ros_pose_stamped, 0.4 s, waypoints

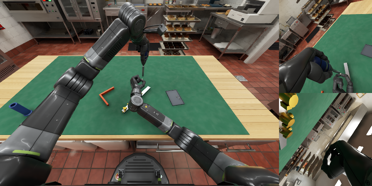R 595 -23 163, 77 -64 -3, 64 77 0, 0, tips 19 41 106, 20 53 107, 7 44 66, -10 42 58, -22 40 54. L 589 -24 316, 0 -1 -100, -95 31 -1, 24, tips 19 -26 124, 24 -65 125, 5 -65 125, -10 -43 56, -22 -42 50. Base. Head 0 46. Camera 107 0 588, 65 0 -76, 0 -100 0
right_pose: {position: {x: 0.5954, y: -0.0227, z: 0.1629}, orientation: {x: 0.246, y: 0.673, z: -0.238, w: 0.656}}
right_gripper: {position: 0.0000}
right_thumb: {thumb_x: 0.0188, thumb_y: 0.0405, thumb_z: 0.1059}
right_index: {index_x: 0.0197, index_y: 0.0529, index_z: 0.1073}
right_middle: {middle_x: 0.0068, middle_y: 0.0438, middle_z: 0.0664}
right_ring: {ring_x: -0.0098, ring_y: 0.0420, ring_z: 0.0584}
right_little: {little_x: -0.0216, little_y: 0.0403, little_z: 0.0535}
left_pose: {position: {x: 0.5893, y: -0.0240, z: 0.3156}, orientation: {x: 0.587, y: -0.809, z: 0.005, w: 0.003}}
left_gripper: {position: 0.0242}
left_thumb: {thumb_x: 0.0186, thumb_y: -0.0256, thumb_z: 0.1244}
left_index: {index_x: 0.0242, index_y: -0.0646, index_z: 0.1253}
left_middle: {middle_x: 0.0046, middle_y: -0.0650, middle_z: 0.1248}
left_ring: {ring_x: -0.0097, ring_y: -0.0432, ring_z: 0.0557}
left_little: {little_x: -0.0223, little_y: -0.0421, little_z: 0.0505}
base: {forward: 0.0000, left: 0.0000, turn_left: 0.000}
head: {pan: 0.000, tilt: 0.797}

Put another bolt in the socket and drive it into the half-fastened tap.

right_pose: {position: {x: 0.5953, y: -0.0231, z: 0.1630}, orientation: {x: 0.246, y: 0.674, z: -0.238, w: 0.655}}
right_thumb: {thumb_x: 0.0185, thumb_y: 0.0425, thumb_z: 0.1050}
right_index: {index_x: 0.0200, index_y: 0.0508, index_z: 0.1060}
right_middle: {middle_x: 0.0068, middle_y: 0.0443, middle_z: 0.0660}
right_ring: {ring_x: -0.0099, ring_y: 0.0420, ring_z: 0.0583}
right_little: {little_x: -0.0213, little_y: 0.0403, little_z: 0.0537}
left_pose: {position: {x: 0.5894, y: -0.0210, z: 0.3150}, orientation: {x: 0.599, y: -0.801, z: 0.005, w: 0.002}}
left_gripper: {position: 0.0095}
left_thumb: {thumb_x: 0.0194, thumb_y: -0.0594, thumb_z: 0.1114}
left_index: {index_x: 0.0221, index_y: -0.0506, index_z: 0.1211}
left_middle: {middle_x: 0.0049, middle_y: -0.0471, middle_z: 0.1159}
left_ring: {ring_x: -0.0098, ring_y: -0.0433, ring_z: 0.0556}
left_little: {little_x: -0.0221, little_y: -0.0421, little_z: 0.0504}
